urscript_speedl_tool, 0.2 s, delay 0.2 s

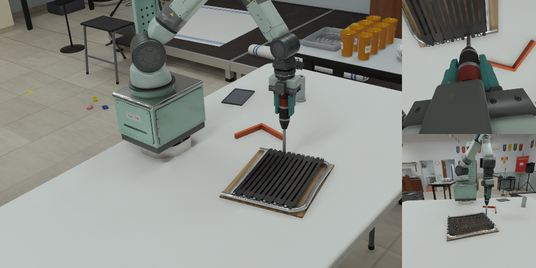R 215 825 1659, -1 100 0, -87 -1 49, 37. Camera 1006, -4 47 88, 100 8 0

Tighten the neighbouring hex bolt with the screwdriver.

speedl(in_tool([0.000, 0.000, 0.016, 0.00, 0.00, 0.00]), a=5)
rq_move(254)
